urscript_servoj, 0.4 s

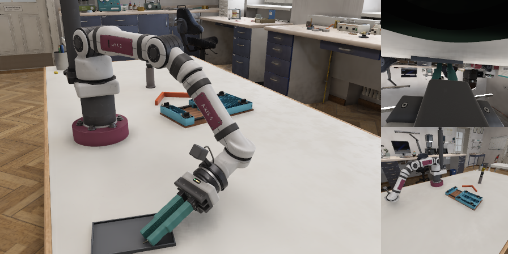R joints 64 83 54 -96 94 -71, 11 -531 778, -88 -27 -40, 29 -96 1, 13. Camera -106 -1009 1186, 35 86 -38, 93 -38 0
servoj([1.1214, 1.4472, 0.9370, -1.6829, 1.6433, -1.2445])
rq_move(214)

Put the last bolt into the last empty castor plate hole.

servoj([1.1240, 1.4431, 0.9541, -1.6730, 1.6286, -1.2376])
rq_move(240)
